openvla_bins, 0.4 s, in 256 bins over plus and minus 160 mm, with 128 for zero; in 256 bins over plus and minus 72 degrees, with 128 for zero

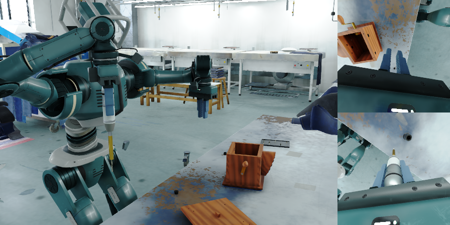R -160 -8 937, 2 97 24, 31 22 -92, 32. L 138 9 1431, 2 97 24, -74 -15 65, 14. Base. Camera 623, -2 -97 -24

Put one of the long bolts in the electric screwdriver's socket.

128 128 128 128 128 128 0 128 128 128 128 128 128 33 127 79 128
